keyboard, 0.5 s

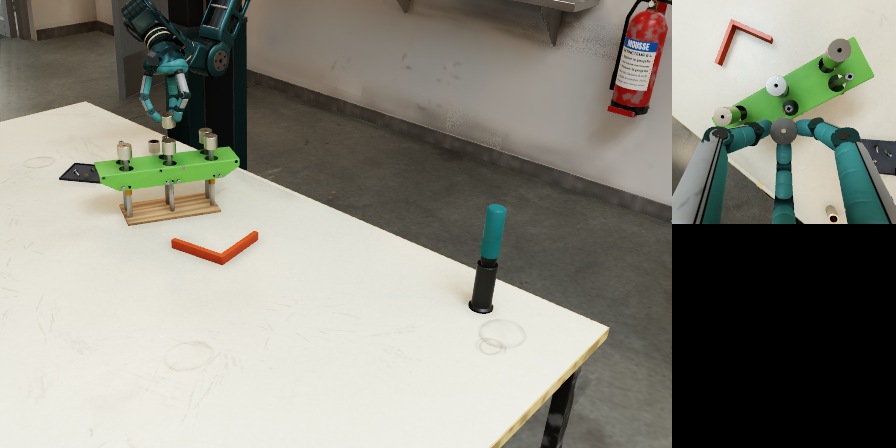R -346 602 1644, 8 94 -33, -81 25 52, 24, tips 0 -24 152, 20 12 153, -11 7 150. Base. Camera 1572, 2 46 89, 100 -5 0

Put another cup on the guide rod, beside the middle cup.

> a6 f9 s21 k9 q6 j5 x15 middle -1 0 0
